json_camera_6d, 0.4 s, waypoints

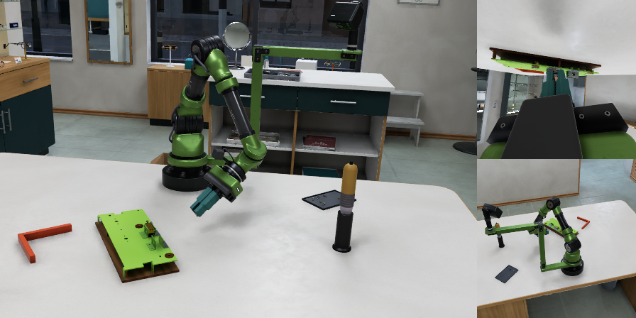R -107 132 1340, -68 69 -24, 67 47 -58, 6. Camera 612, 4 -95 -31
{"arm": {"position": [-0.107, 0.132, 1.340], "rotation": [0.287, 0.555, 0.781, 0.670, 0.466, -0.578], "gripper": 0.006}}

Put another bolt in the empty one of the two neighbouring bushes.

{"arm": {"position": [-0.198, 0.128, 1.318], "rotation": [0.271, 0.762, 0.588, 0.576, 0.361, -0.734], "gripper": 0.000}}
